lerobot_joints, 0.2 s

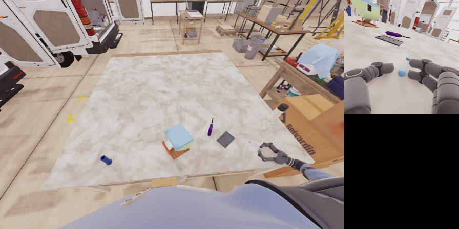R joints -13 63 -32 51 10 77 127, 457 -770 19, 66 72 -21, 75 -63 20, 32, tips 0 -29 159, 15 26 160, -15 26 160. Torso joints 910. Base. Head -4 51. Camera 127 -17 959, 62 -4 -78, -7 -100 -1
{"j1.pos": -13.2, "j2.pos": 62.5, "j3.pos": -31.9, "j4.pos": 51.0, "j5.pos": 9.7, "j6.pos": 76.7, "j7.pos": 126.8, "grip.pos": 21, "thumb_x.pos": 0.0, "thumb_y.pos": -28.6, "thumb_z.pos": 158.7, "index_x.pos": 15.2, "index_y.pos": 25.6, "index_z.pos": 159.9, "middle_x.pos": -15.2, "middle_y.pos": 25.6, "middle_z.pos": 159.9, "t1.pos": 909.6, "forward.pos": 0.0, "left.pos": 0.0, "turn_left.pos": 0.0, "pan.pos": -3.8, "tilt.pos": 51.3}

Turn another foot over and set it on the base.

{"j1.pos": -13.2, "j2.pos": 62.4, "j3.pos": -31.8, "j4.pos": 50.9, "j5.pos": 9.8, "j6.pos": 76.7, "j7.pos": 126.7, "grip.pos": 21, "thumb_x.pos": 0.0, "thumb_y.pos": -29.6, "thumb_z.pos": 158.7, "index_x.pos": 15.2, "index_y.pos": 25.0, "index_z.pos": 159.8, "middle_x.pos": -15.2, "middle_y.pos": 25.9, "middle_z.pos": 159.8, "t1.pos": 909.6, "forward.pos": 0.0, "left.pos": 0.0, "turn_left.pos": 0.0, "pan.pos": -3.7, "tilt.pos": 51.3}
